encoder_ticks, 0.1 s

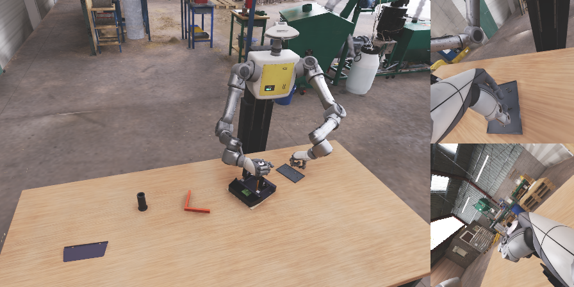R joints 24 24 13 87 92 -54 29, 736 -278 993, 17 99 1, 98 -17 3, 0, tips 22 61 116, 21 38 76, 6 37 76, -9 33 70. L joints 60 17 -55 69 95 -89 -76, 590 -25 814, -6 6 -100, 69 73 0, 4, tips 17 -36 122, 19 -66 123, 7 -47 80, -11 -43 72. Torso joints 735. Base. Camera 1684 -879 1892, -78 24 -58, 27 96 4
2316,2319,2200,3041,3090,1433,2380,0,22,61,116,21,38,76,6,37,76,-9,33,70,2731,2240,1423,2838,3126,1036,1187,4,17,-36,122,19,-66,123,7,-47,80,-11,-43,72,735,0,0,2048

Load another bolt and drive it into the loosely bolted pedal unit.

2316,2321,2198,3044,3086,1433,2383,0,23,69,112,21,47,61,6,46,63,-10,44,59,2728,2236,1420,2833,3122,1040,1182,4,17,-36,122,19,-66,123,7,-47,80,-11,-43,72,735,0,0,2048
